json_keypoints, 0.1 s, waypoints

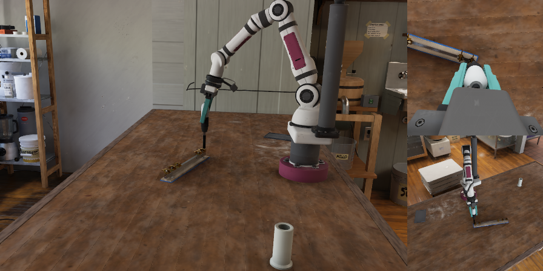R 376 -144 158, 24 -1 -97, -13 -99 -2, 30. Camera 251 1308 470, 8 -96 -25, -100 -9 2
{"arm": {"points": [347.5, -142.9, 275.1, 379.0, -119.1, 159.0, 372.5, -168.8, 157.9]}}

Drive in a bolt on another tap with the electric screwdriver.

{"arm": {"points": [347.4, -143.0, 278.6, 378.3, -124.1, 162.4, 373.0, -163.9, 161.5]}}
